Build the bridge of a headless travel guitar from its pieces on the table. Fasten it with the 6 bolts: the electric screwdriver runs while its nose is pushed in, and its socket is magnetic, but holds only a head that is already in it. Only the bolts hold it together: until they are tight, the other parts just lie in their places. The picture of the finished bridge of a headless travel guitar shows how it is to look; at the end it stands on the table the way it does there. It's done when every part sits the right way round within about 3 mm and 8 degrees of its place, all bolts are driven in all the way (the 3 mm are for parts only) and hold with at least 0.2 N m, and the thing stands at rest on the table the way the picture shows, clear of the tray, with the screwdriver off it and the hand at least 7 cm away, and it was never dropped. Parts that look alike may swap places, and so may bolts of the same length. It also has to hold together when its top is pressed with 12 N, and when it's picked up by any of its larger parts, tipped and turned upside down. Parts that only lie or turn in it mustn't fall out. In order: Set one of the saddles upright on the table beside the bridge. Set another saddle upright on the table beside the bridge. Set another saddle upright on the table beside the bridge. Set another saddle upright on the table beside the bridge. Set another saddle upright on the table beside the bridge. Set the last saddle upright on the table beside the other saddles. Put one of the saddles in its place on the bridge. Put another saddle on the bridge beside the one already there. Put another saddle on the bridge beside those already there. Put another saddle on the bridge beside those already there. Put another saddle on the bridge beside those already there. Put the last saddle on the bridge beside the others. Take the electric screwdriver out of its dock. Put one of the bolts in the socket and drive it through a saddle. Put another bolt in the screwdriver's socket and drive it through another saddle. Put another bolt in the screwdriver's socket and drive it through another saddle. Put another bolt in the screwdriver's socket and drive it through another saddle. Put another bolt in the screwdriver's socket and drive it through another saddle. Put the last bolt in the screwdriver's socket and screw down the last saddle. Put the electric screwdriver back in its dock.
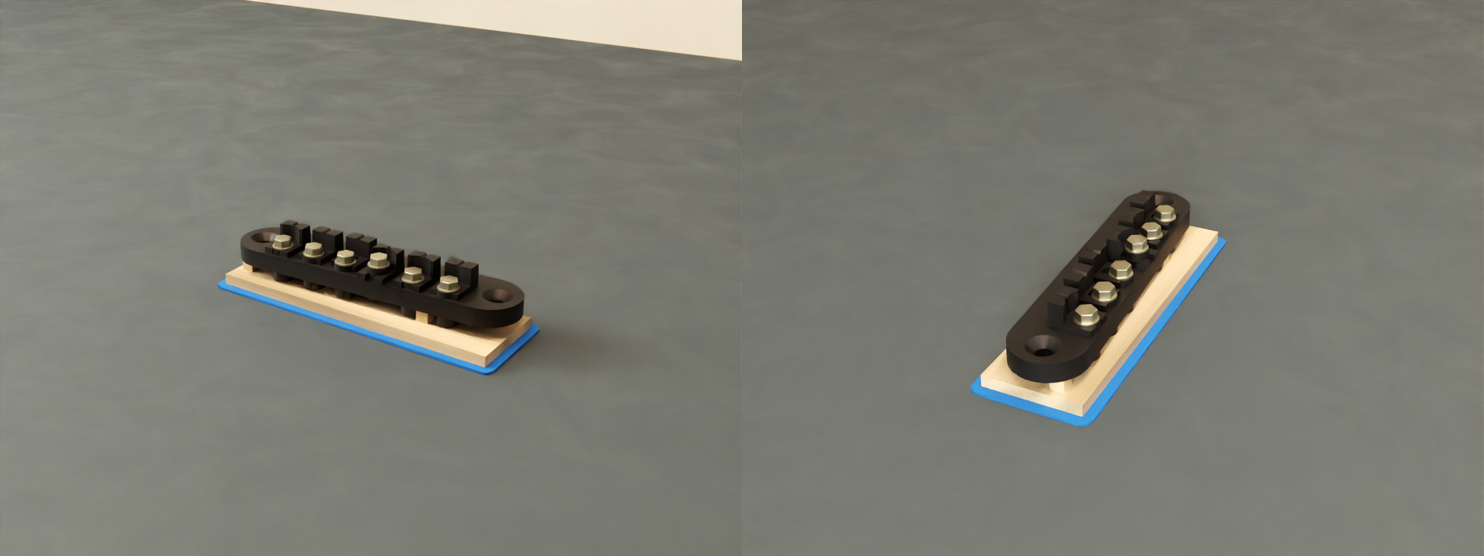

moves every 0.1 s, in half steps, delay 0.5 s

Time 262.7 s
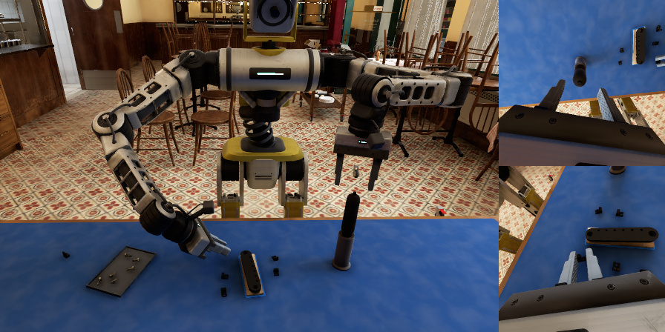C526 R483639406566566536547501412017e409569441 L558588404500600500405500530062e619539442

hold
hold
hold
R500500500500498500500
hold
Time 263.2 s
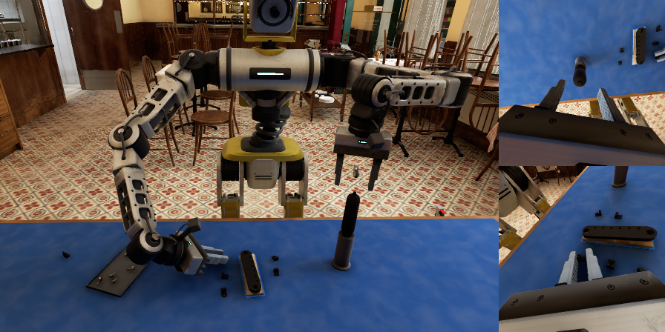C526 R482642404572553545553500415017e419577437 L558588404500600500405500530062e619539442

hold
hold
R500500500
hold
hold
R500504500
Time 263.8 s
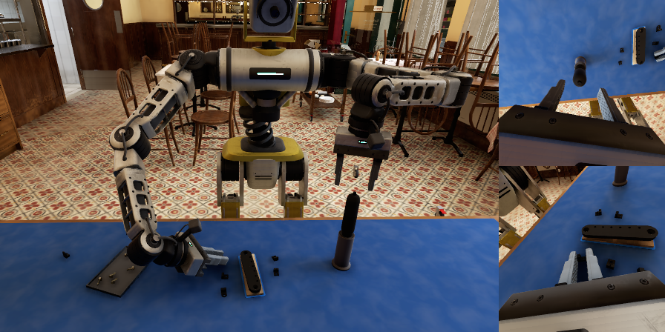C526 R482643404572553545553500415017e420577437 L558588404500600500405500530062e619539442

R500506500
R500508500
R500508500
R500506500
R500500500500500500515
R500500500500500500507
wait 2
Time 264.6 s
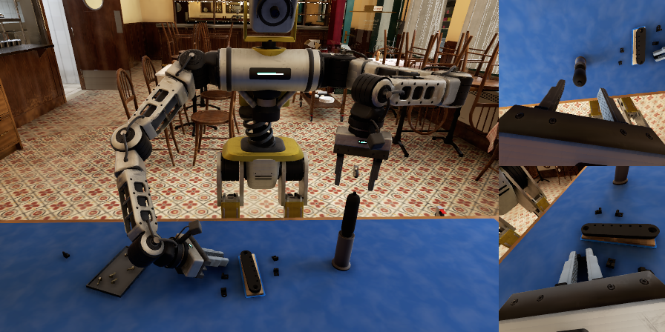C526 R482644404572553545553500415017e421578437 L558588404500600500405500530062e619539442

hold
hold
hold
R500494500
R501482502500500500522
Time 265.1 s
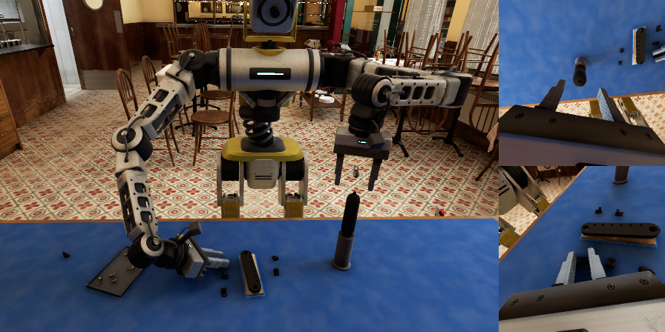C526 R482644404572553545553500415024e421578437 L558588404500600500405500530062e619539442

R500476500
R500474500
R500480500
hold
hold
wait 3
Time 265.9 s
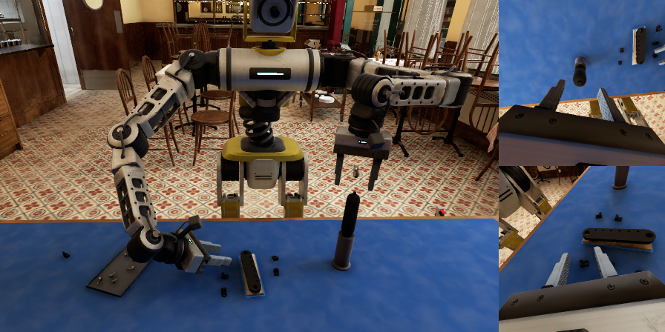C526 R482640404572553545553500415046e418576437 L558588404500600500405500530062e619539442

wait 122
R500498500500500500494
R500492500
R496484500500500500494
R489476501498498501500
R471470500499492503494
R450468501497486503500
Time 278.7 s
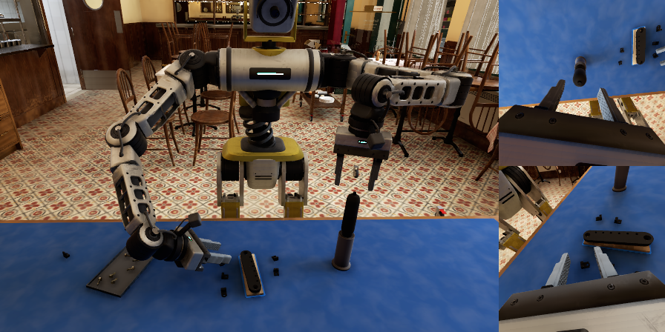C526 R482639404572553545553500415046e418575437 L558588404500600500405500530062e619539442

R424474502496482506497
R407482503494478507500
R398488503492476510500
R396492504488476512500
R396496504486478513500
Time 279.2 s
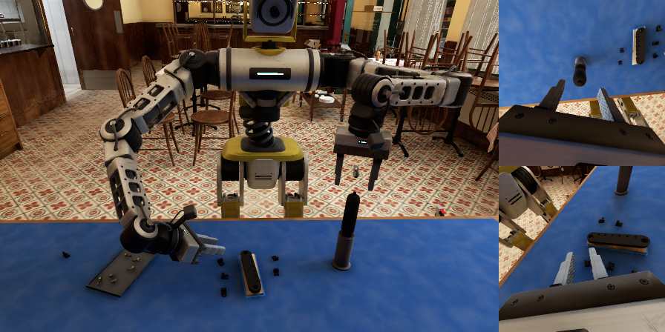C526 R478633404569554548557500418028e415573438 L558588404500600500405500530062e619539442

R397500506485478516500
R396502504483480516500
R394502505480482518500e466468522
R393504503475484518500
R395506502473484519500
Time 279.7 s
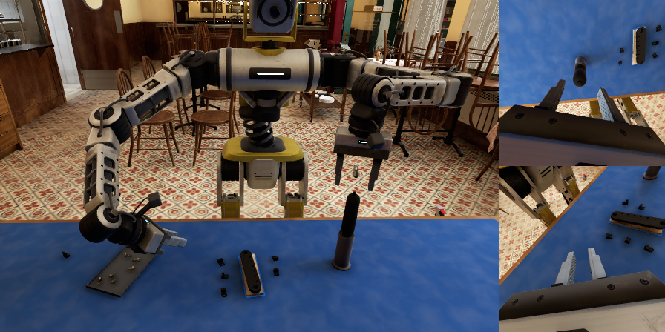C526 R452629405554564555572499431025e409566439 L558588404500600500405500530062e619539442

R396508504472486520500
R397508506467488519500
R395510506465490520500
R394514505463492521500
R397520501463494521500
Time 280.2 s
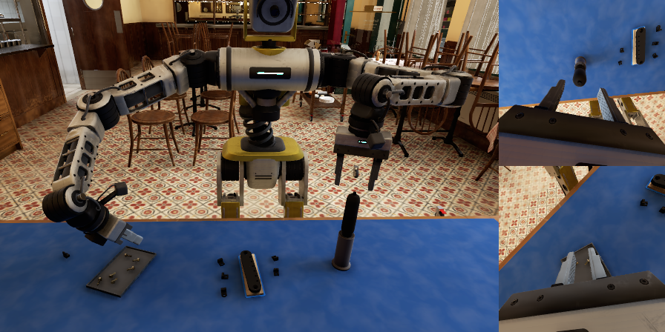C526 R423630406533581548583499444025e400558444 L558588404500600500405500530062e619539442

R404526502463494519500
R422528503468496517500
R446528503475498513500
R470524501486498508500
R487518501
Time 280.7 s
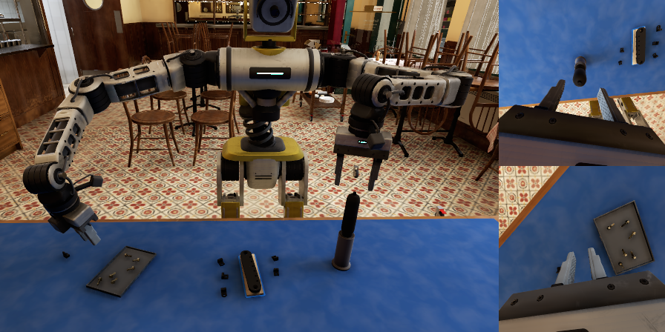C526 R395633407512597522588499453025e389551459 L558588404500600500405500530062e619539442

R496510502498500501500
hold
hold
hold
R500502500
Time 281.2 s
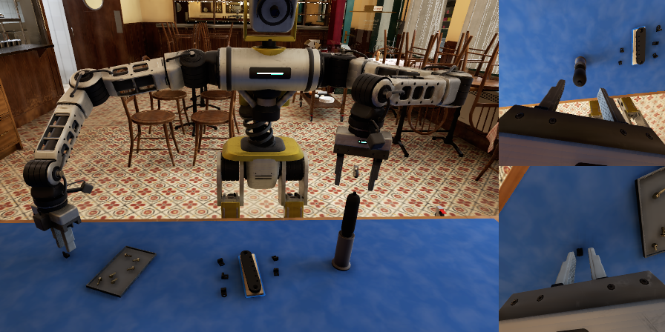C526 R379640407500600500590500456025e385549469 L558588404500600500405500530062e619539442

hold
R500500500
hold
hold
hold
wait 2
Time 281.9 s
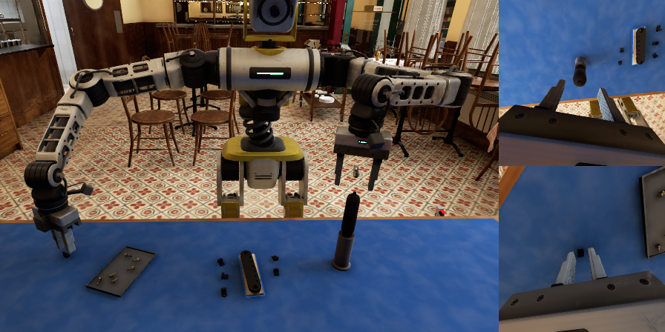C526 R379641407500600500590500456025e385549469 L558588404500600500405500530062e619539442

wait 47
R500502500
R500506500500502500500
R498512501500504500500
R498516501500506500500
R497516499500506500500
R497516499500506500500
R497512499
R500508500500504500500
R500504500
hold
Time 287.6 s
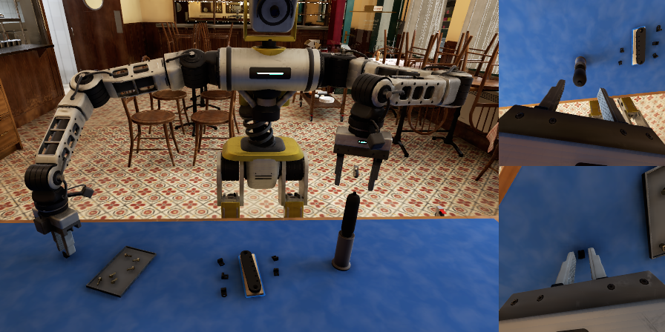C526 R379643408500600500588500453025e385550469 L558588404500600500405500530062e619539442

hold
R500500500500500500494
hold
R500500500500500500494
hold
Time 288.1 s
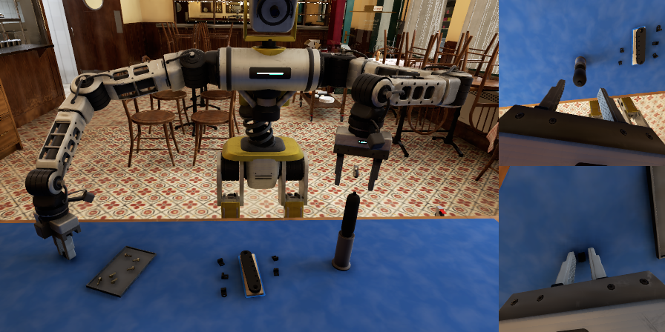C526 R378646407500600500586500450025e386551467 L558588404500600500405500530062e619539442

R502500499500500500496
hold
R500500500500500500496
hold
hold
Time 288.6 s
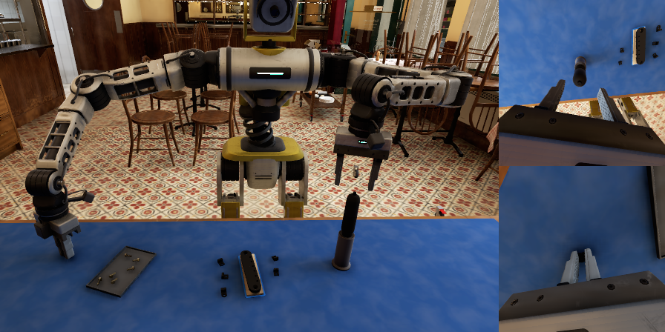C526 R378646407500600500586500450013e386551467 L558588404500600500405500530062e619539442

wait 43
R500494500
R501488502
R509478500504500498500
R521472502508500494500
R543468502517500490500
R567468507527500483500
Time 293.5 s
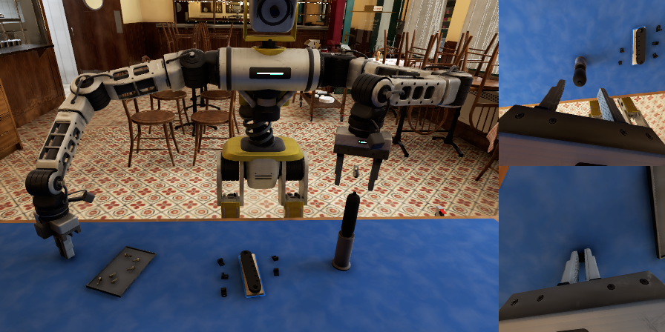C526 R378646407500600500586500450012e386551467 L558588404500600500405500530062e619539442

R592474508537500479500e518508452
R605480509540502477500
R610484509540502477500
R611490511537504476500
R610494509534504478500
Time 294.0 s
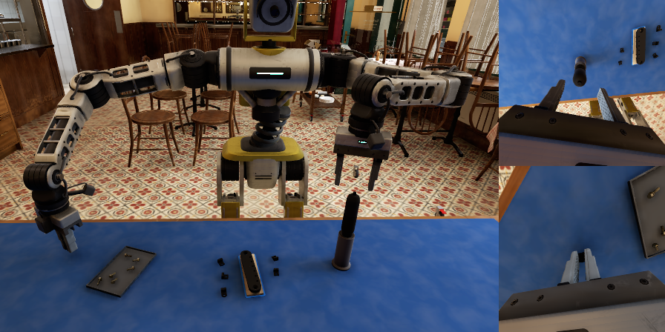C526 R383640408504600507586500449012e385550467 L558588404500600500405500530062e619539442

R609496507533504481500
R610498509529504482500
R610498509525504482500
R610500509523504483500
R610504509522504486500
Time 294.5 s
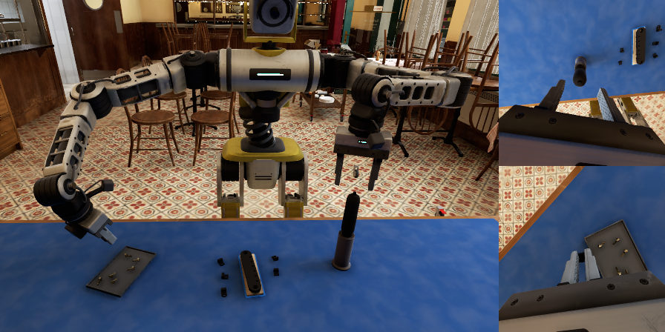C526 R410634410524589540585500448012e392555454 L558588404500600500405500530062e619540442

R605506509518506487500
R602508506515506489500
R603512508513506490500e545526477
R604516512512506492500
R593522510508506494500
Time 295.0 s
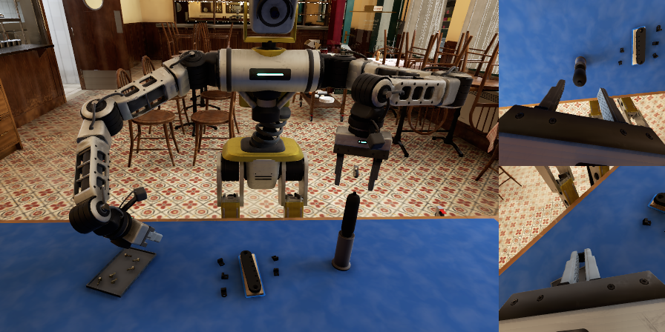C526 R440634413540570560584500445012e403563443 L558588404500600500405500530062e619540442

R577526509505506496500
R549526506503504497500
R524524504
R509516500
R502512499
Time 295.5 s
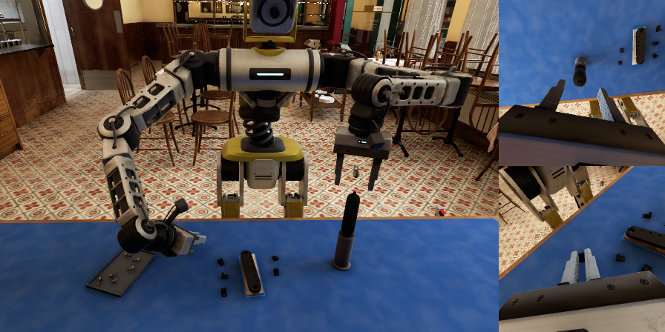C526 R469637415549556567581500441012e415571436 L558588404500600500405500530062e619539442

hold
R498502501
hold
hold
hold
